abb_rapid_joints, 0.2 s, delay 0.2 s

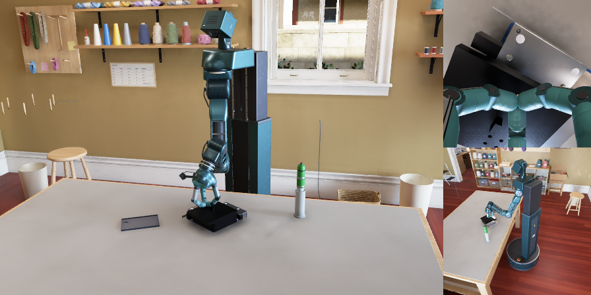R joints -43 18 114 -28 -100 -146, 410 242 824, 0 0 -100, -100 6 0, 0, tips 0 -8 136, 8 5 136, -7 4 136. Torso joints 586. Base. Camera 1427 1352 1548, -68 -67 -30, -70 71 -3
MoveAbsJ [-43.4,18.0,113.6,-28.4,-100.5,-146.5], vmax, fine, tool0;
g_MoveTo 0.1;
Set_thumb [0.0,-8.1,136.3];
Set_index [7.9,4.5,136.4];
Set_middle [-6.8,3.9,136.3];
Set_torso [586.4];
Set_base [0.0,0.0,0.0];

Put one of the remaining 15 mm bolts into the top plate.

MoveAbsJ [-43.4,17.8,113.3,-28.3,-100.0,-146.2], vmax, fine, tool0;
g_MoveTo 0.3;
Set_thumb [0.0,-6.8,136.2];
Set_index [5.8,3.5,135.2];
Set_middle [-4.9,3.0,135.2];
